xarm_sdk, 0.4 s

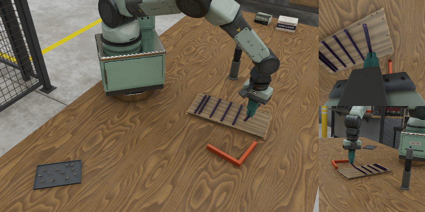R 342 399 75, 0 0 -100, 80 59 0, 3. Camera 1068 -148 809, -74 19 -65, 24 97 1
arm.set_servo_cartesian([342.2, 398.6, 75.5, 180.0, 0.1, 126.4])
arm.set_gripper_position(24)

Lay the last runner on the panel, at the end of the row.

arm.set_servo_cartesian([347.2, 392.8, 67.7, 180.0, 0.1, 138.3])
arm.set_gripper_position(0)
